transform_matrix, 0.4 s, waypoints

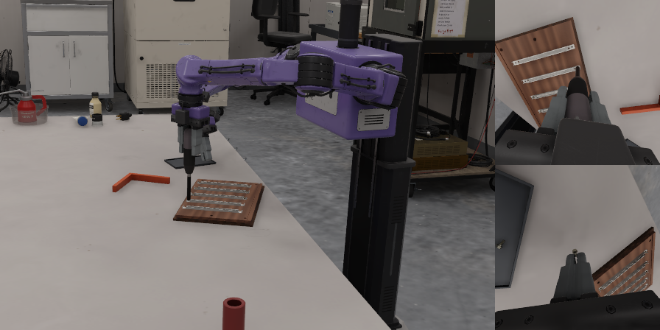R 425 -190 51, -8 46 -88, -63 66 40, 3. L 575 91 165, 1 1 -100, 57 -82 0, 32. Base. Camera 1130 1771 667, -38 -88 -29, -92 39 4
right matrix: -0.773 -0.629 -0.085 0.425 -0.591 0.664 0.458 -0.190 -0.232 0.404 -0.885 0.051; gripper: 0.003
left matrix: 0.821 0.570 0.009 0.575 0.570 -0.821 0.005 0.091 0.010 0.001 -1.000 0.165; gripper: 0.032
base: 0.000 0.000 0.000

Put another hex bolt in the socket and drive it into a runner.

right matrix: -0.977 0.180 -0.116 0.438 0.067 0.771 0.633 -0.136 0.203 0.611 -0.766 0.051; gripper: 0.005
left matrix: 0.822 0.569 0.004 0.575 0.569 -0.822 -0.001 0.091 0.003 0.003 -1.000 0.159; gripper: 0.022
